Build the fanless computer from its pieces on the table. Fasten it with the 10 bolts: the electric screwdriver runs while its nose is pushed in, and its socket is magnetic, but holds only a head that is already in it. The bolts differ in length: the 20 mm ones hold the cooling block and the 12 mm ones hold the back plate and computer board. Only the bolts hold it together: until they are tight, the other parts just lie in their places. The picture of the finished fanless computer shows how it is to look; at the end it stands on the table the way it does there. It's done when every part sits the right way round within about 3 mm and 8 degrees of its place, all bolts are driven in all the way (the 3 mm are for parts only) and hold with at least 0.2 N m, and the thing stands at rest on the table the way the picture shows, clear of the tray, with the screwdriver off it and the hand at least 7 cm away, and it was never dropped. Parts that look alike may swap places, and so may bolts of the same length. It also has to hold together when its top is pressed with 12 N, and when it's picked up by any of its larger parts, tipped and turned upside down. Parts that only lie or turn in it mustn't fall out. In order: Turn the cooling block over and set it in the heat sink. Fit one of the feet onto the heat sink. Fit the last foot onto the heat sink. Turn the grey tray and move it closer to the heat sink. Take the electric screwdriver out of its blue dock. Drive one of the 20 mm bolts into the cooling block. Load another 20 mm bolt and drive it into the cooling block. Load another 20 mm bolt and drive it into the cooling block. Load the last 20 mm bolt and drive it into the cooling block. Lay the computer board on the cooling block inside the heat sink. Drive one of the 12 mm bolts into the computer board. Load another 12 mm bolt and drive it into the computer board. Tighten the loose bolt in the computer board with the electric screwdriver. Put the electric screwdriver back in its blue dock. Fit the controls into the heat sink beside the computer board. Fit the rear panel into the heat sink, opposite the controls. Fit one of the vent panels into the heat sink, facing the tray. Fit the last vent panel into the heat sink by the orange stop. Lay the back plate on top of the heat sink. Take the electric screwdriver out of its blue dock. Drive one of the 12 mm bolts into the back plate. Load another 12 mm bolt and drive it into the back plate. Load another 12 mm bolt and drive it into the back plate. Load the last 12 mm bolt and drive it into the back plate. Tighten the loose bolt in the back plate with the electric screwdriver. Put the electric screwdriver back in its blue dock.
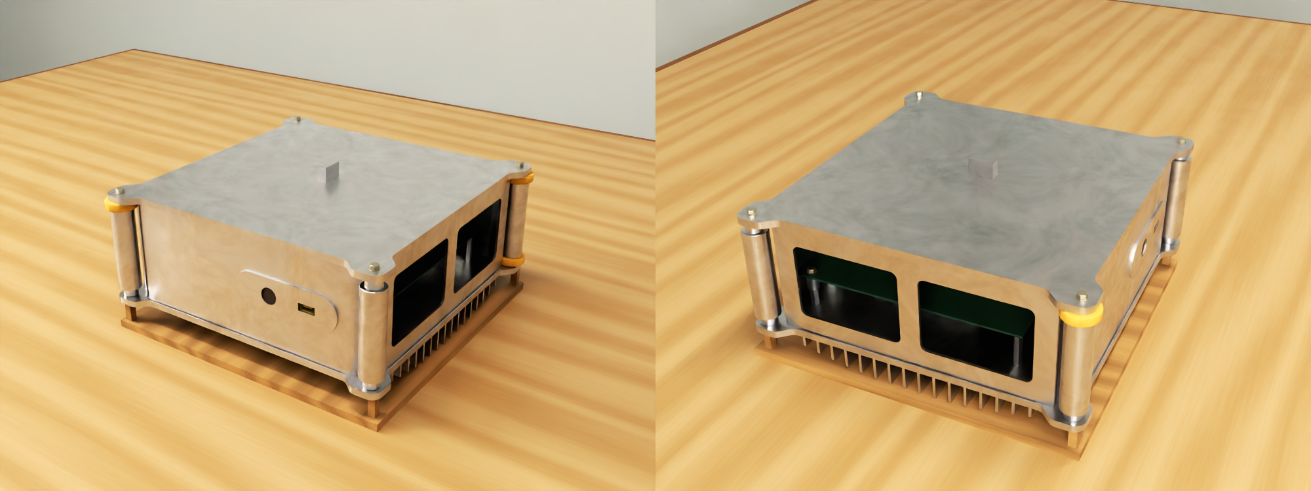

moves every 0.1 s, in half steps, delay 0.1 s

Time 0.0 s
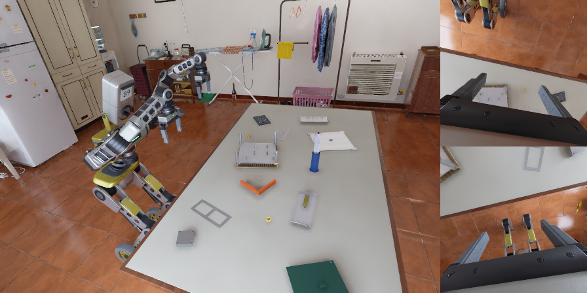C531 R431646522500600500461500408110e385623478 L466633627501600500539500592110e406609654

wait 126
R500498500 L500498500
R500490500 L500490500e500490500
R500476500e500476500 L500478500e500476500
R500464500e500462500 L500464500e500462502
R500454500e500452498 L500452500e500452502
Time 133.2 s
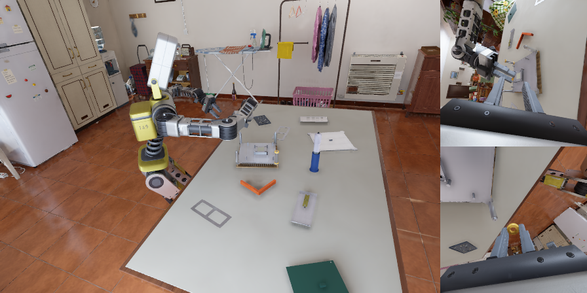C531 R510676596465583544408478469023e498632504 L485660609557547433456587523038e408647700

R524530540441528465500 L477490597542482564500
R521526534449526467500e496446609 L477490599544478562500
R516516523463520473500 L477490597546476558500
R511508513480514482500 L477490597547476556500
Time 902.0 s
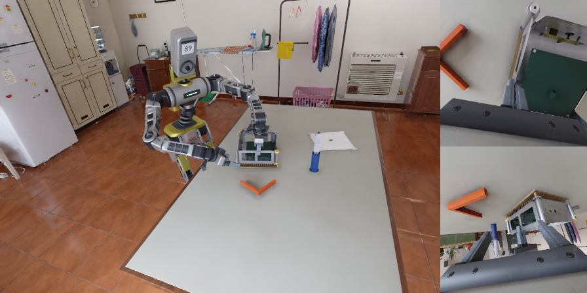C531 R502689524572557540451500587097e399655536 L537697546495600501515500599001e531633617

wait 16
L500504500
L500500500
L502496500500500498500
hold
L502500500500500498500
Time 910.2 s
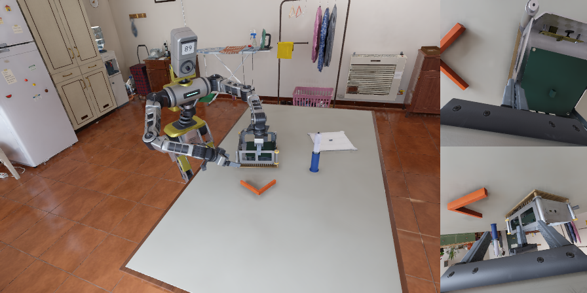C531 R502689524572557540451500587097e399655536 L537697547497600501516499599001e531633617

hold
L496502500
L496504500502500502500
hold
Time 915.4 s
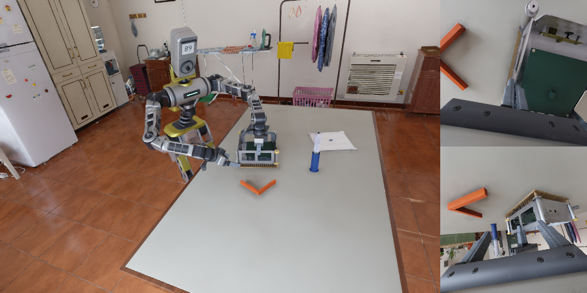C531 R502689524572557540451500587097e399655536 L537697547496600501515500599001e531633617

hold
L502500502500500500500
L500500500500500500506
L500500500
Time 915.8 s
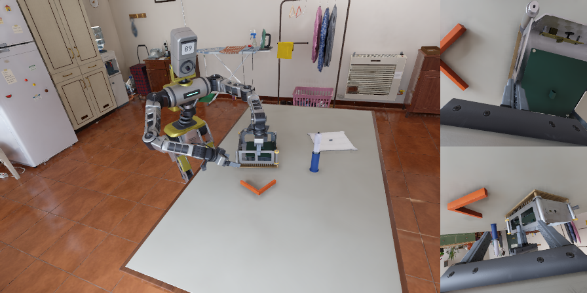C531 R502689524572557540451500587097e399655536 L537697547496600501515500599003e531633617

hold
hold
hold
hold
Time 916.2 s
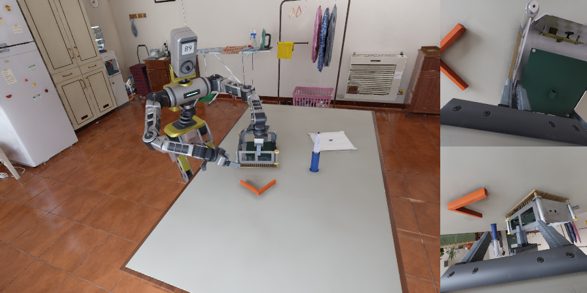C531 R502689524572557540451500587097e399655536 L537697547496600501515500599007e531633617

L500500500500500500505
hold
hold
hold
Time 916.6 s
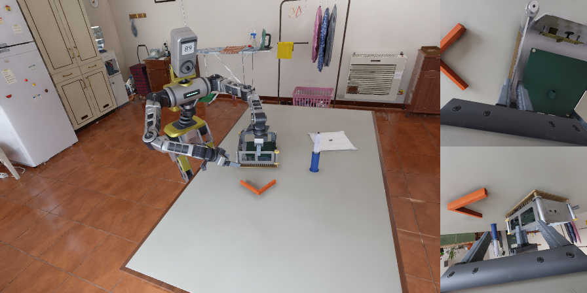C531 R502689524572557540451500587097e399655536 L537697547496600501515500599012e531633617

hold
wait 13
L500500500500500500488
hold
hold
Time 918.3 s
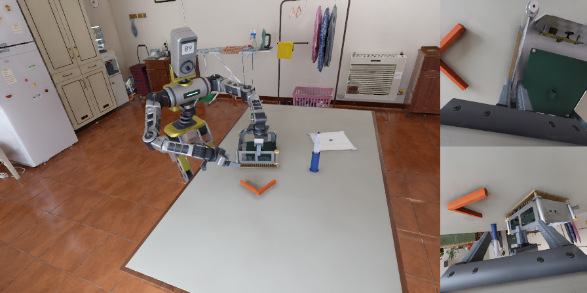C531 R502689524572557540451500587097e399655536 L537697547496600501515500599001e531633617

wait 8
L498502502
hold
L500502502502500500500
L500502502
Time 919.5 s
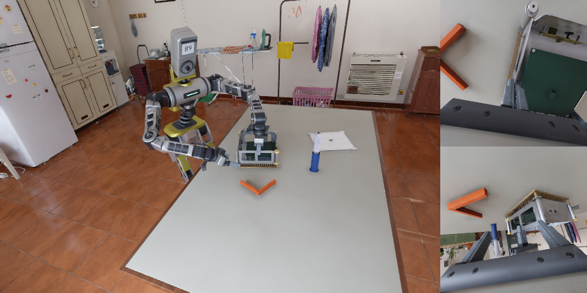C531 R502689524572557540451500587097e399655536 L537697547496600501515500599001e532633618

L502502502
hold
L502504500500500500500
L502504498498500500500
hold
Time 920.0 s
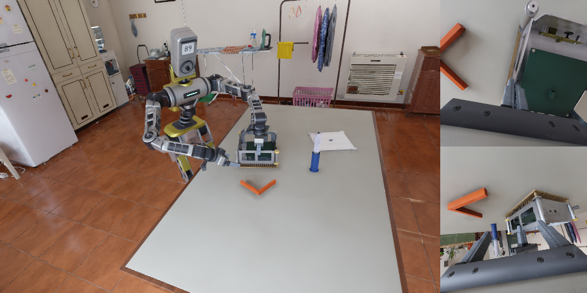C531 R502689524572557540451500587097e399655536 L537697547496600501515500599001e531633617

L500502500500500500515
L500502500500500500505
hold
hold
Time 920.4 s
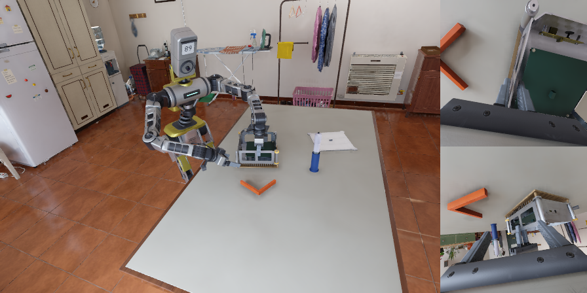C531 R502689524572557540451500587097e399655536 L537698547496600501515500599005e532633618

L500500500500500500506
hold
hold
hold
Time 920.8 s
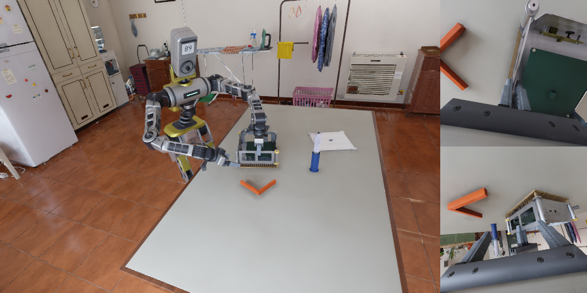C531 R502689524572557540451500587097e399655536 L537698547496600500515500599007e532633618

hold
hold
L500500500500500500505
hold
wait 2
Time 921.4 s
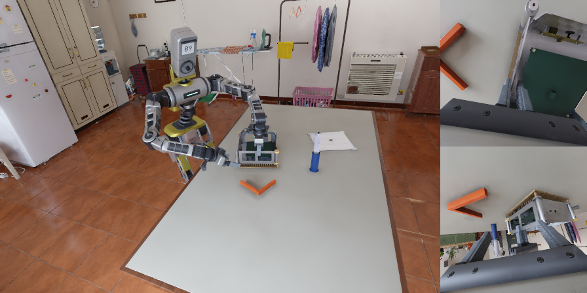C531 R502689524572557540451500587097e399655536 L537698547496600500515500599012e532633618

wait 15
L500500500500500500488
hold
hold
hold
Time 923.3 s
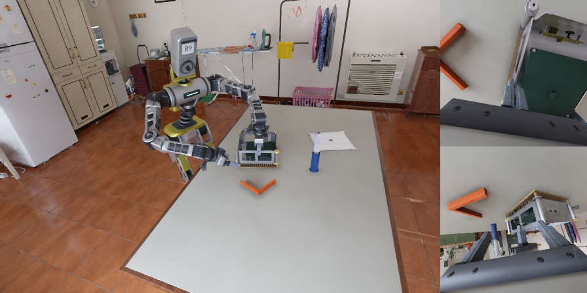C531 R502689524572557540451500587097e399655536 L537698547496600500515500599001e532633618

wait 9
L498500502
hold
L500500502502500500500
L500500500
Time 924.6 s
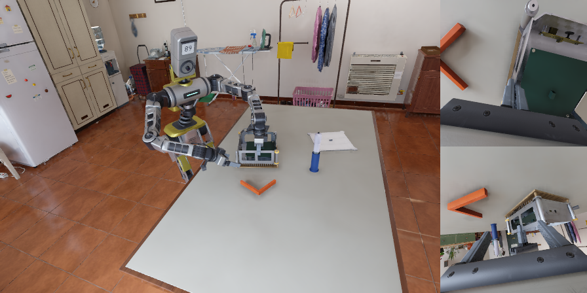C531 R502689524572557540451500587097e399655536 L537698547496600500515500599001e532633618

L502500500
L500500500498502500500
hold
L500500500498500500500
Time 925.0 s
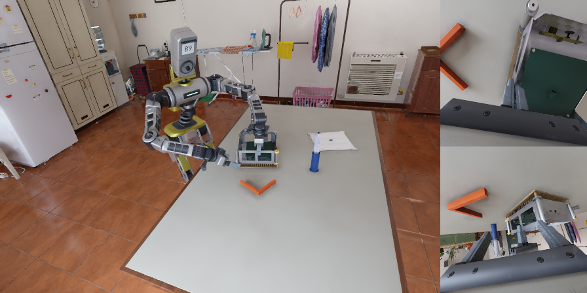C531 R502689524572557540451500587097e399655536 L537698547496600500516501599001e532633618

L500500500500500502514
L500500500500500500505
L498500500500500500500
L500500500
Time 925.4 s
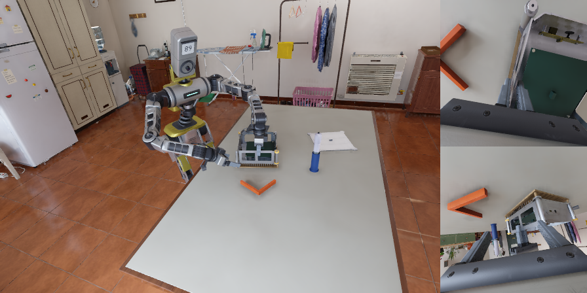C531 R502689524572557540451500587097e399655536 L537698547496600500516501599003e532633618

L500500500500500500505
hold
hold
hold
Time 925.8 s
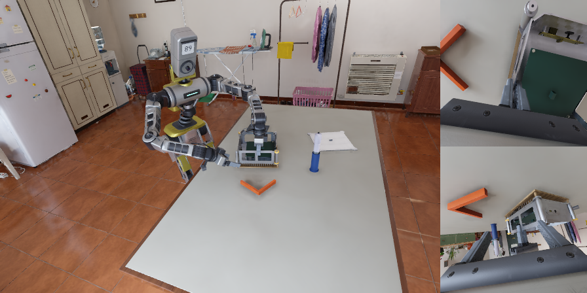C531 R502689524572557540451500587097e399655536 L537698547496600500516501599006e532633618

hold
hold
L500500500500500500506
hold
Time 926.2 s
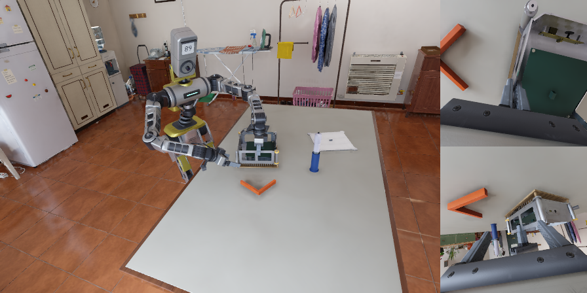C531 R502689524572557540451500587097e399655536 L537698547496600500516501599006e532633618

hold
hold
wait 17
L500500500500500500488
hold
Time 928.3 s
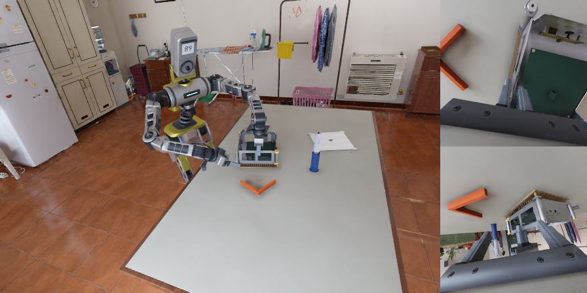C531 R502689524572557540451500587097e399655536 L537698547496600500516501599011e532633618

hold
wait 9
L502498500
L502496500
L500492500
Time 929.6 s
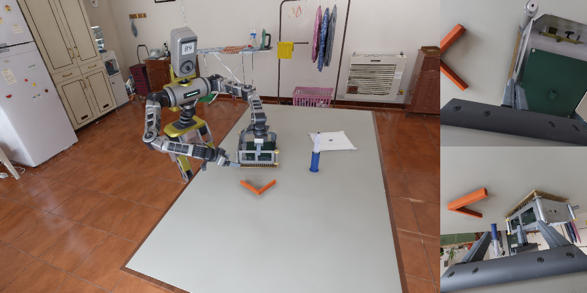C531 R502689524572557540451500587097e399655536 L537698547496600500516501599001e532633618

L500490500
hold
hold
hold
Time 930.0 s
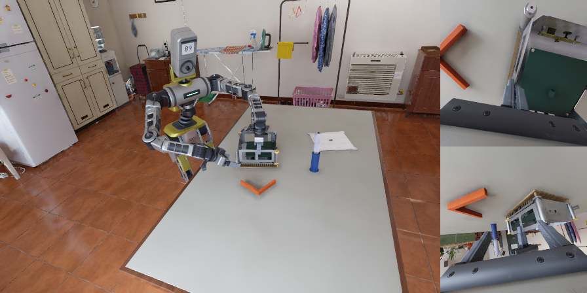C531 R502689524572557540451500587097e399655536 L537696547496600500516501599001e532633618

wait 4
L500500498
L497502494
L497504494502500500500
L498506496
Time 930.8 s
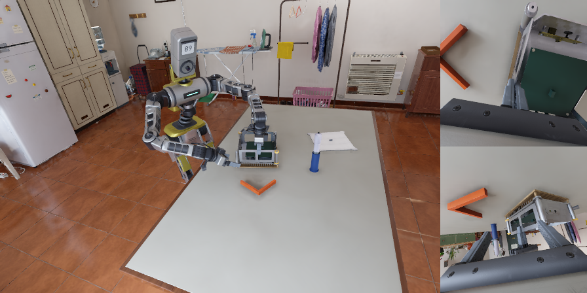C531 R502689524572557540451500587097e399655536 L537696546496600500516501599001e532633618

L500506498
L502506500
hold
L500504502
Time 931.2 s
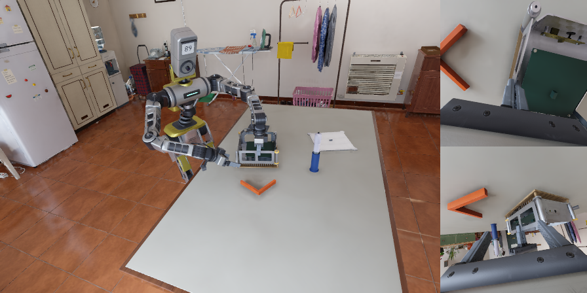C531 R502689524572557540451500587097e399655536 L537697546496600501516500599001e530634616

hold
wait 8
L500504500
hold
hold
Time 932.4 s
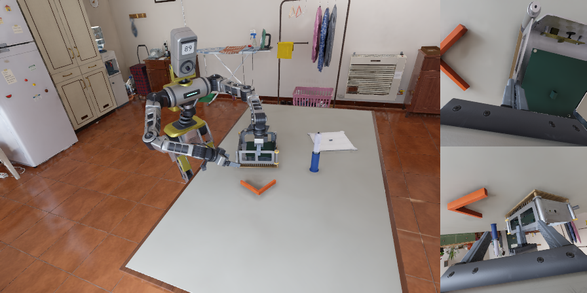C531 R502689524572557540451500587097e399655536 L537697546496600500516500599001e531634617

hold
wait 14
L500500500
L500496502
L498494502
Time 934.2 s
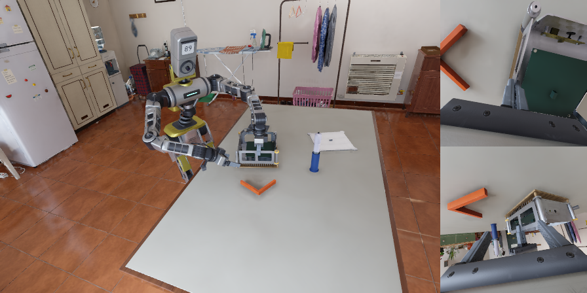C531 R502689524572557540451500587097e399655536 L537697546496600501516500599001e530634617

L498492500
L498494500
hold
hold
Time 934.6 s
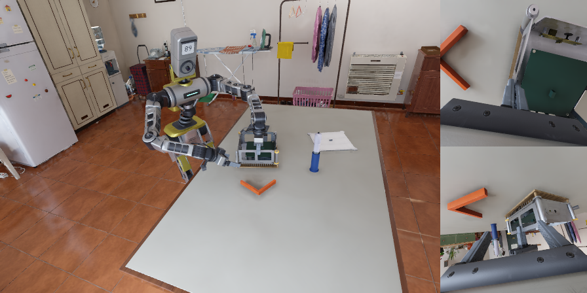C531 R502689524572557540451500587097e399655536 L537696546496600501516500599001e531633617

L500502500
L500506502
L500508502
L500506500
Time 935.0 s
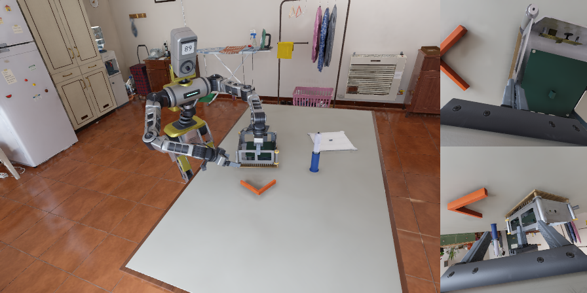C531 R502689524572557540451500587097e399655536 L537697546496600501516500599001e531633617

L500506498
L500506498
L500508500
hold
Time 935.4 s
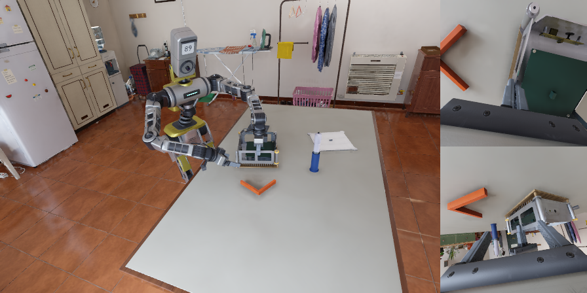C531 R502689524572557540451500587097e399655536 L537697546496600501516500599001e531633617

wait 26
L500506500
L500502500
L500496498500500498500
hold
L502500500500500498500
L502504502500500498500
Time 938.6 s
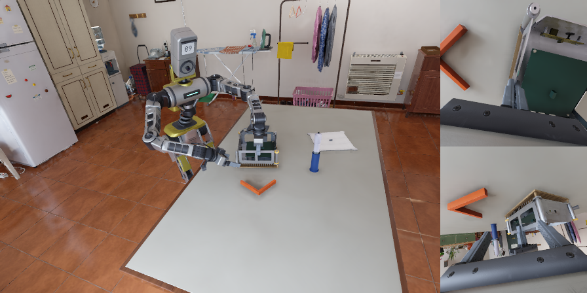C531 R502689524572557540451500587097e399655536 L537697546497600501516500599001e531633617

hold
hold
L500502502500502498500
hold
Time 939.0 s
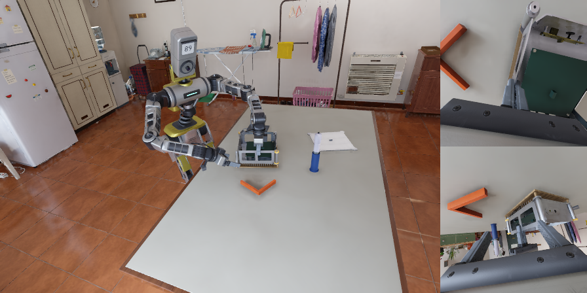C531 R502689524572557540451500587097e399655536 L537697546497600500516500599001e531633617

L500502502
hold
L498502500502500500500
hold
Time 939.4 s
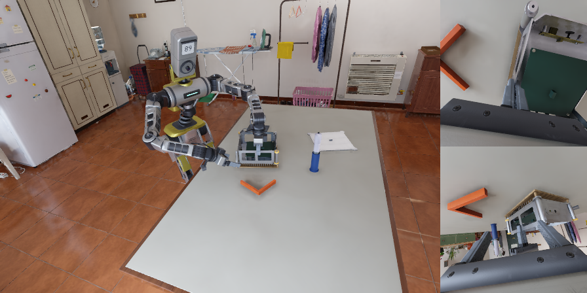C531 R502689524572557540451500587097e399655536 L537697547498600500516500599001e532633618

L496502500
L498504500500500502500
L498506500
L498506500500500502500
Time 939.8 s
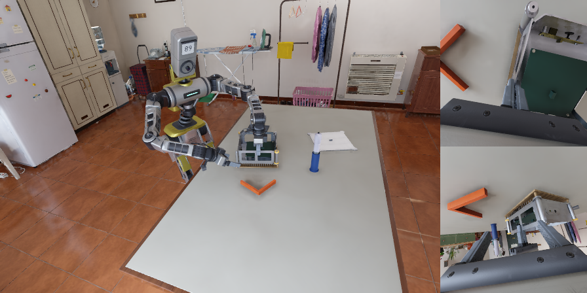C531 R502689524572557540451500587097e399655536 L537698547496600501516499599001e531633617

hold
hold
L498506498500502502500
L498504500500500502500
hold
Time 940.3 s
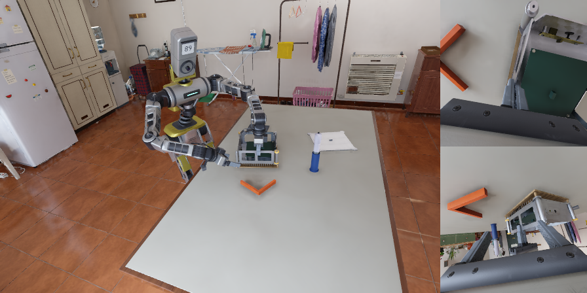C531 R502689524572557540451500587097e399655536 L537698547496600501516500599001e531634617

hold
L500504500500500500500
hold
hold
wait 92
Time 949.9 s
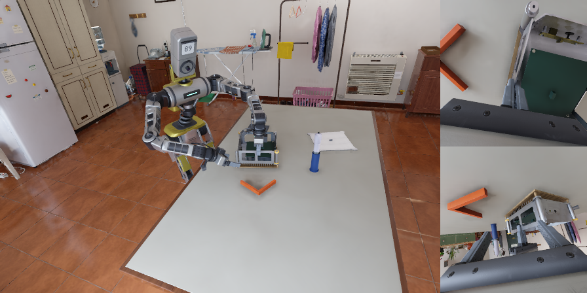C531 R502689524572557540451500587097e399655536 L537698547496600501516499599001e531634617

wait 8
L498502500
L498502502502500500500
L498500502
L498500502502500500500
L500500500
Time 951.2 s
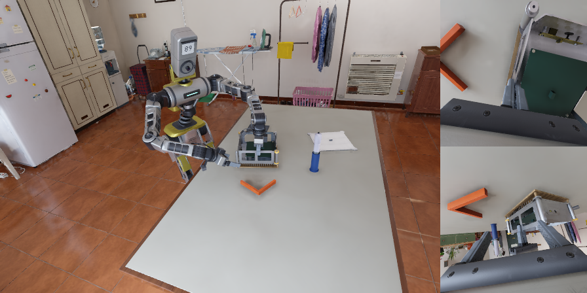C531 R502689524572557540451500587097e399655536 L537698547496600502515499599001e531634617

L502502500
L502502500498500500500
L500502500
L500502500498500500500
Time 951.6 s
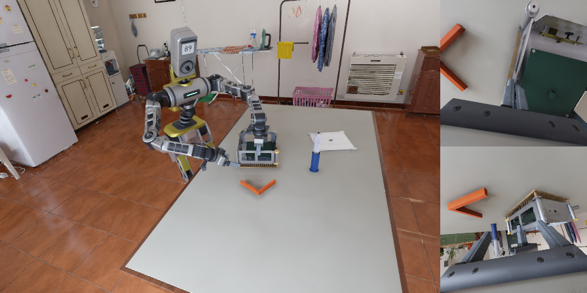C531 R502689524572557540451500587097e399655536 L537698547496600501515499599001e531634617

L500502498500500500514
L500502498500500500505
hold
hold
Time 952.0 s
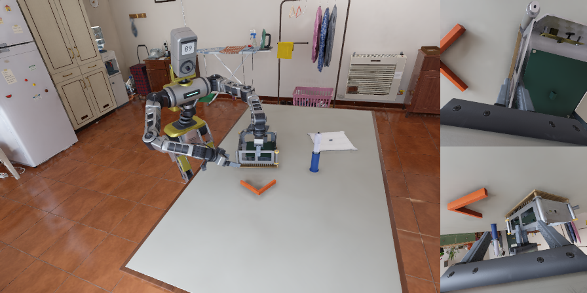C531 R502689524572557540451500587097e399655536 L537698546496600501515500599015e531634617

L500498502500500500493
hold
L500500500
hold
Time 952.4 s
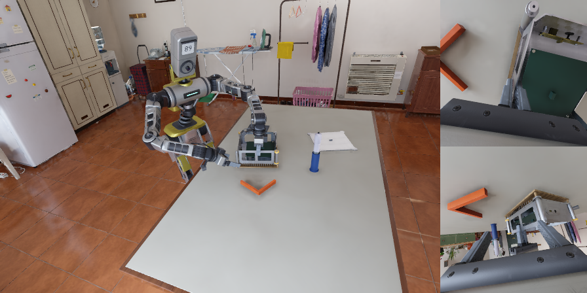C531 R502689524572557540451500587097e399655536 L537698547496600501515500599007e531634617

hold
hold
hold
hold
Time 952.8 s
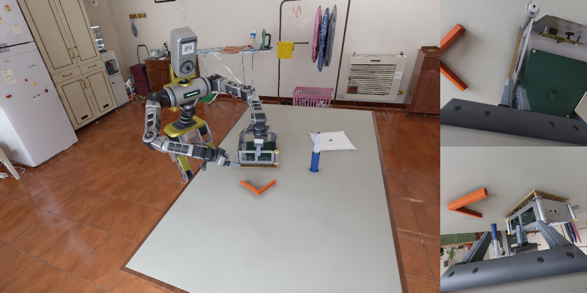C531 R502689524572557540451500587097e399655536 L537698547496600501515500599007e531634617

L500500500500500500505
hold
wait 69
L500500500500500500505
L500496500
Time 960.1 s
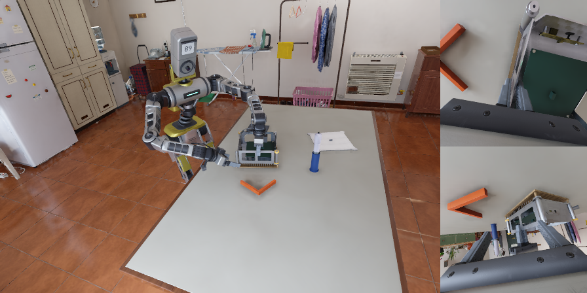C531 R502689524572557540451500587097e399655536 L537698547496600501515500599012e531634617

L500492500500500500504
L500486500
L500480500
L500470498
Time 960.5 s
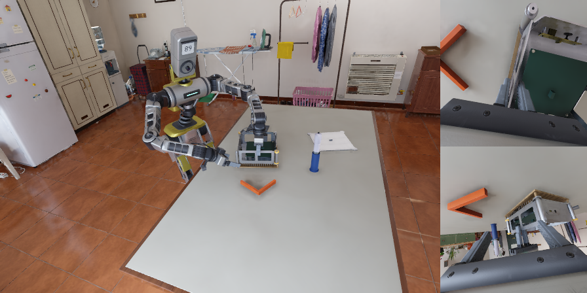C531 R502689524572557540451500587097e399655536 L537696547496600501515500599017e531633617

L500462498
L500464500
L500466500
L500464500
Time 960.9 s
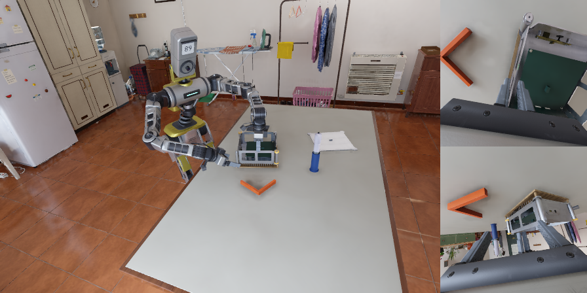C531 R502689524572557540451500587097e399655536 L537689546496600501515500599016e532629617

L500460500
L500466502
L500478502
L500490500
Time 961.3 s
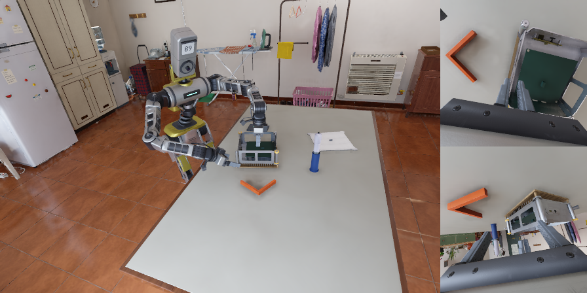C531 R502689524572557540451500587097e399655536 L537681547496600501515500599016e532625618

hold
hold
hold
hold
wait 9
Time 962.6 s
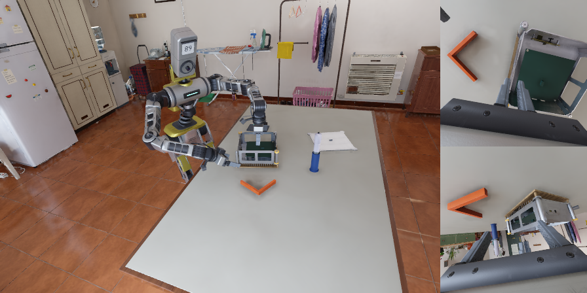C531 R502689524572557540451500587097e399655536 L537680547496600501515500599016e532625618

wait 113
R500496500 L501500506
R500484500 L500500520
R500472500 L499500534
R500462500 L496500547
R500460500 L494500549
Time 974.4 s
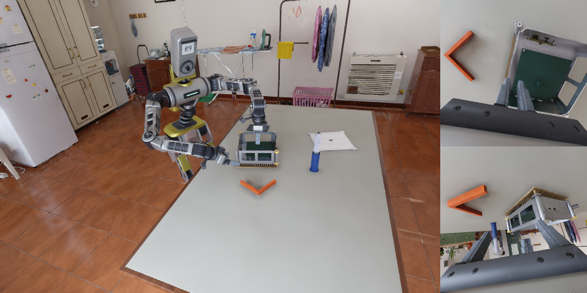C531 R502686524571557540451500587097e399654535 L537680551496600501515500599016e536624622

R500468500 L496498539
R500480498 L496498524
hold
R500498500
